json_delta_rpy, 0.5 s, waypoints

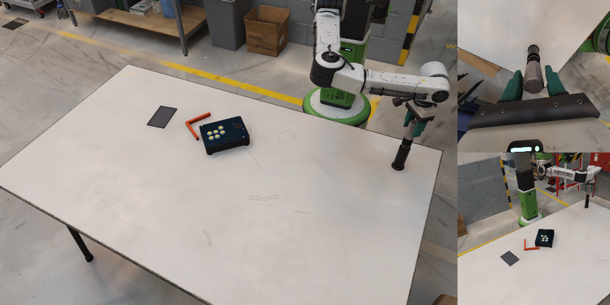R 555 405 967, 0 -1 -100, -77 -63 1, 46. Base. Camera 1655 349 1897, -57 -39 -73, -48 87 -9

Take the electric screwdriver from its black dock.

{"arm": {"position": {"x": 0.4, "y": -0.6, "z": -17.3}, "rotation": {"roll": 0.1, "pitch": 0.2, "yaw": -0.2}}}
